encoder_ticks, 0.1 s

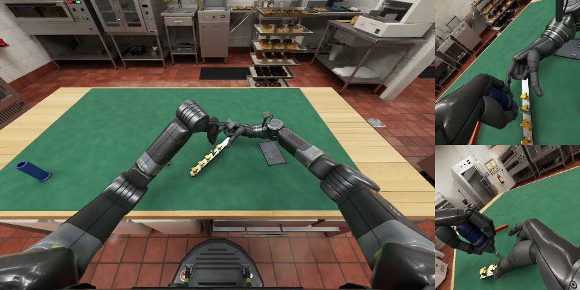R joints 58 27 -60 58 135 -56 -10, 551 -28 118, -48 82 -31, 86 51 0, 53, tips 15 1 124, 15 95 125, 6 43 74, -10 40 66, -21 39 60. L joints 51 11 -42 102 23 -94 35, 526 19 144, 1 -4 -100, -97 26 -2, 21, tips 19 -28 124, 24 -64 125, 6 -65 125, -10 -44 56, -21 -42 51. Torso joints 265. Base. Head 0 46. Camera 105 -1 591, 65 0 -76, 0 -100 0
2706,2355,1362,2713,3582,1413,1932,53,15,1,124,15,95,125,6,43,74,-10,40,66,-21,39,60,2624,2177,1569,3208,2309,980,2441,21,19,-28,124,24,-64,125,6,-65,125,-10,-44,56,-21,-42,51,265,0,0,2048,2048,2567

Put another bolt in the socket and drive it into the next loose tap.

2703,2350,1360,2724,3576,1426,1939,46,15,2,124,15,83,125,6,43,74,-10,40,66,-21,39,60,2625,2177,1569,3209,2310,978,2441,6,19,-61,111,21,-50,120,6,-48,118,-10,-44,55,-21,-42,51,265,0,0,2048,2048,2568
